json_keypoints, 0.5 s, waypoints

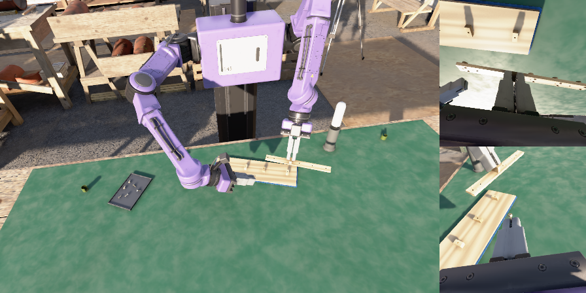R 577 -53 76, -7 90 -42, 99 13 10, 2. L 523 100 107, 46 -22 -86, 43 90 0, 7. Base. Camera 1143 -174 779, -73 4 -68, 11 99 -7
{"right": {"points": [585.4, -161.8, 126.2, 565.9, -54.6, 74.7, 587.2, -51.8, 77.0]}, "left": {"points": [467.3, 126.2, 210.6, 528.4, 112.3, 107.4, 516.9, 88.2, 107.3]}, "base": [0.0, 0.0, 0.000]}

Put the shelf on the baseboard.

{"right": {"points": [591.4, -108.9, 110.6, 571.3, 5.6, 78.9, 591.2, 7.3, 79.0]}, "left": {"points": [400.1, 41.5, 181.6, 474.3, 27.8, 87.4, 465.3, 3.6, 87.5]}}
